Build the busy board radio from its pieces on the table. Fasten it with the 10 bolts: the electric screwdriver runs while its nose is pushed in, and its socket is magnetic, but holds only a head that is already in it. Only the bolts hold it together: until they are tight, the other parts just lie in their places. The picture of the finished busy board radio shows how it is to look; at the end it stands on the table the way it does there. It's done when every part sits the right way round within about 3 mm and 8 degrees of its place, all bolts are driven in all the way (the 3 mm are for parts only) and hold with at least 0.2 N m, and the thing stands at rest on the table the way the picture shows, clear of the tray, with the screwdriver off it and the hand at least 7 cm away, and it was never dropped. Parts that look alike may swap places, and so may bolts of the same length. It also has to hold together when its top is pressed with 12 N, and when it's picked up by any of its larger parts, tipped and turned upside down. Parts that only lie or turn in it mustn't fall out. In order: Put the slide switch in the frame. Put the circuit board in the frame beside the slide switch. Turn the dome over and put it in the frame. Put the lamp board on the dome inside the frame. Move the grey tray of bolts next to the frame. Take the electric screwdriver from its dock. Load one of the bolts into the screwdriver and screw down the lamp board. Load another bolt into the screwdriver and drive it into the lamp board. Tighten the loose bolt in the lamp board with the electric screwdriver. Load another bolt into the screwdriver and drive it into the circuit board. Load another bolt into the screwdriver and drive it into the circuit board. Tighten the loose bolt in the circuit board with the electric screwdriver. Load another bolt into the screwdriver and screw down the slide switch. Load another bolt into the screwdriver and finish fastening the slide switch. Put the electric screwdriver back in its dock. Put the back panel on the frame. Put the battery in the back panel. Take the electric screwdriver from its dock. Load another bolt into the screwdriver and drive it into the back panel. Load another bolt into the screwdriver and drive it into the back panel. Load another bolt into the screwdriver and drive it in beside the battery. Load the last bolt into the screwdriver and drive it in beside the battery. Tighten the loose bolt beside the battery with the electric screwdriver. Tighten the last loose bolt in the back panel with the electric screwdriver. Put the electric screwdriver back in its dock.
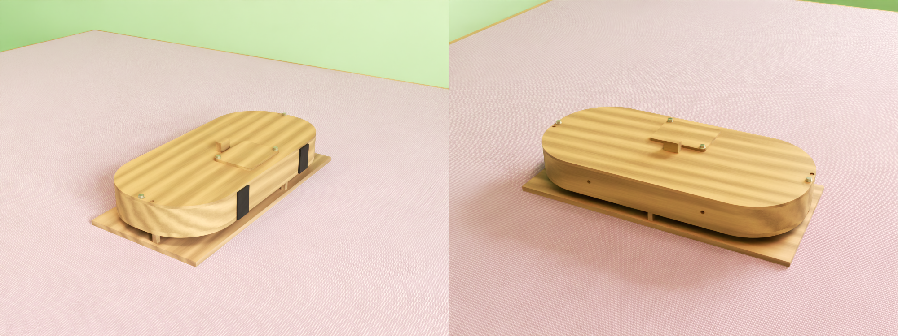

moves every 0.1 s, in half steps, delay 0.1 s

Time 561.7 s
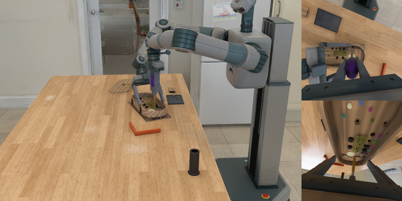C521 R502685717525570434593500536128e524599828 L506666715502600502552500415034e538579638

hold
hold
hold
L500498500
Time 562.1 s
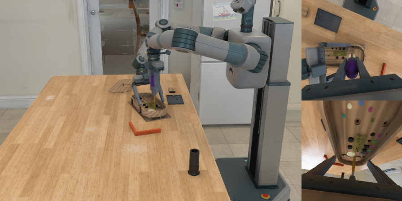C521 R502685717525570434593500536128e524599828 L506666715502600502552500415034e538579638

L497500501
L499500497
L502498497
L505500496
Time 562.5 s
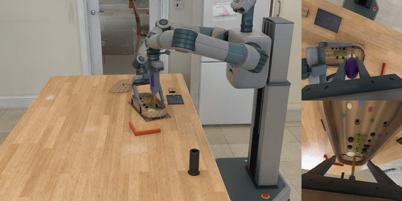C521 R502685717525570434593500536128e524599828 L506666715503600502552500415034e538579638

L508500498
L509500500
L508500502
L506498506
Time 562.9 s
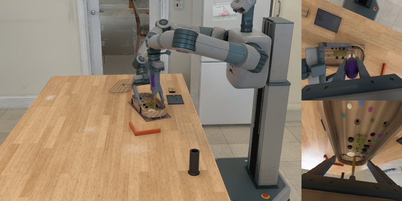C521 R502685717525570434593500536128e524599828 L506666715502600502552501415034e538579637

L503498506498500499500
L499498506
L496498502
hold
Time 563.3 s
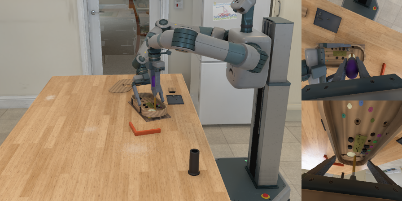C521 R502685717525570434593500536128e524599828 L507666716502600501552500415034e538579639

L498498499
L499498497
L502498497
L505498496
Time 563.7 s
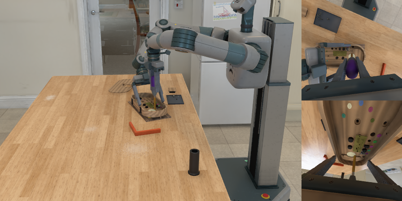C521 R502685717525570434593500536128e524599828 L506666715503600501552499415034e538579639

L506498497
L506498501
hold
L504498505
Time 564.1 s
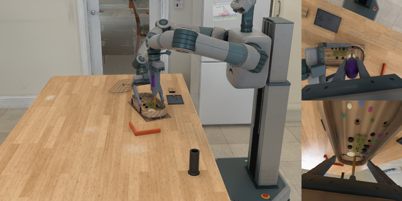C521 R502685717525570434593500536128e524599828 L506666715502600502552501415034e538579637

hold
L500498504
hold
L499498502
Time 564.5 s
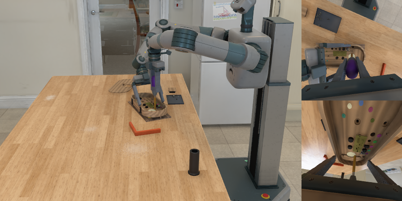C521 R502685717525570434593500536128e524599828 L506666715502600501552500415034e538579639

L500498500
L501500498
hold
L504500498
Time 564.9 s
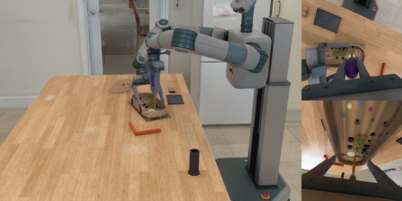C521 R502685717525570434593500536128e524599828 L506666715503600501552499415034e538579639

hold
L503502499
hold
L502506501
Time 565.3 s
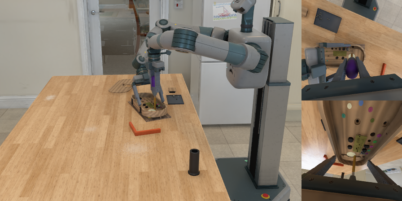C521 R502685717525570434593500536128e524599828 L506666715502600502552500415034e538579638

hold
L502506501
L502506501
hold
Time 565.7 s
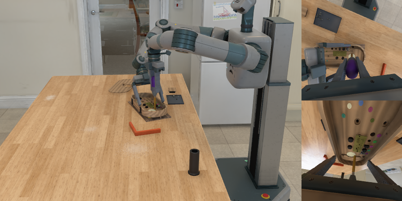C521 R502685717525570434593500536128e524600828 L506666715502600501552500415034e538580638

hold
L502506501
hold
L502506501
